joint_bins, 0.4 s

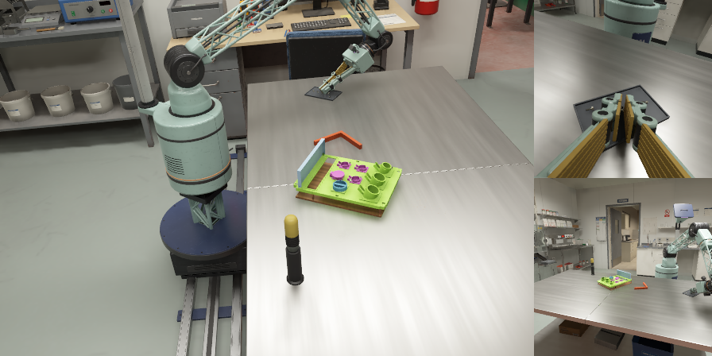R joints 35 61 81 -1 97 -1, 540 -363 788, -71 48 -52, 56 83 0, 6. Torso joints 6. Base. Camera -1257 -1310 1708, 66 49 -57, 55 -83 -9

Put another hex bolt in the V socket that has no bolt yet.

128 127 129 128 128 128 0 128 128 128 128
